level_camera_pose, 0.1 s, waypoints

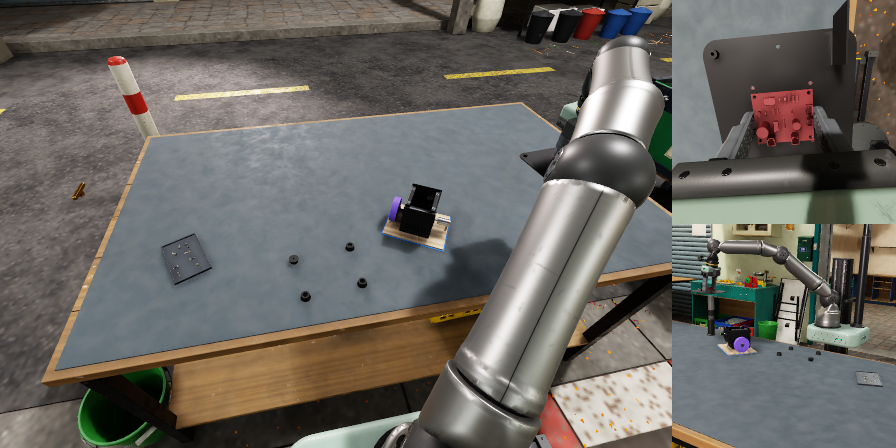R 538 418 609, 16 99 5, 26 0 -96, 62. Base. Camera 683, 0 71 70, 100 0 0
R635605402516599505526500404062 B500500500

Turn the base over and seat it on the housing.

R634604402517598505526500404052 B500537499
